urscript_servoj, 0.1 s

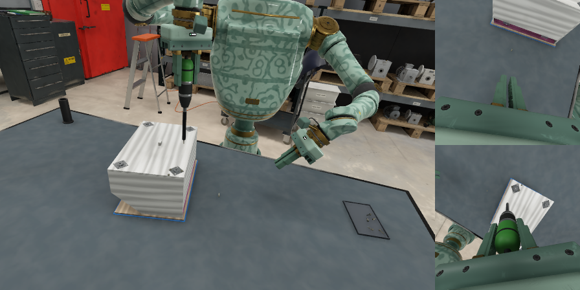R joints 100 37 -79 82 141 -132 56, 532 -231 401, 0 0 -100, 62 -79 0, 34. L joints 56 31 -63 83 109 -73 150, 506 64 166, 2 -65 -76, -100 -6 3, 6. Torso joints 385. Base. Camera 1129 -148 574, -86 2 -51, -4 99 10
servoj([1.7448, 0.6491, -1.3737, 1.4234, 2.4565, -2.3097, 0.9689]) # right
rq_move(175) # right
servoj([0.9794, 0.5459, -1.1018, 1.4485, 1.9017, -1.2725, 2.6231]) # left
rq_move(241) # left
set_torso([0.385])
set_base([0.000, 0.000, 0.0000])

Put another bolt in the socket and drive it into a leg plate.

servoj([1.7298, 0.7162, -1.3475, 1.3439, 2.4342, -2.3435, 0.8388]) # right
rq_move(197) # right
servoj([0.9868, 0.6449, -1.1063, 1.4600, 1.9343, -1.3277, 2.6207]) # left
rq_move(236) # left
